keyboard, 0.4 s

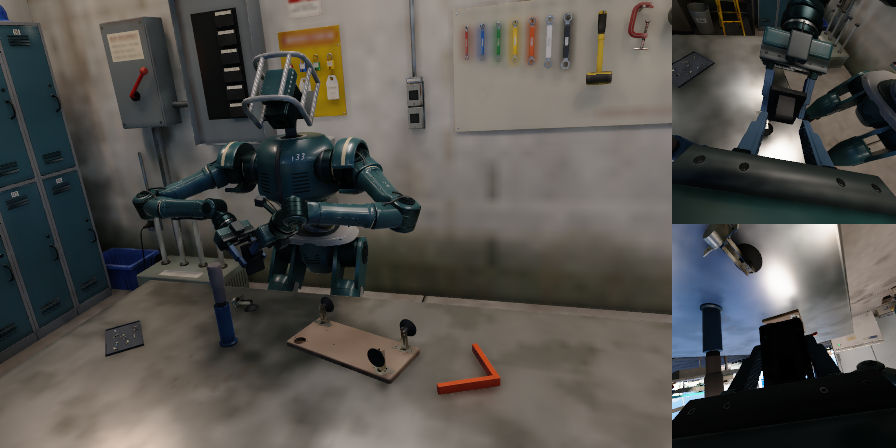R -292 524 1299, 56 61 -56, 71 -1 70, 58. L -253 475 1260, -56 61 56, 71 0 70, 45. Base. Camera 677, -3 32 95, 100 10 0

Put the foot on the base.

R> x10 L> a6 f6 w7 i1 q1
